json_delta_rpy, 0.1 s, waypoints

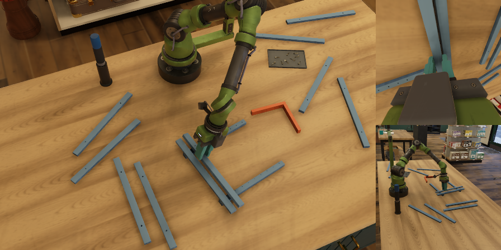R 414 -85 43, 6 -30 -95, 18 -94 31, 21. Camera 1026 -385 1171, -53 22 -82, 38 92 -1

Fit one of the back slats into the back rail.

{"arm": {"position": {"x": -1.0, "y": 0.3, "z": -5.9}, "rotation": {"roll": 0.1, "pitch": -0.2, "yaw": -0.1}, "grip": 0.19}}
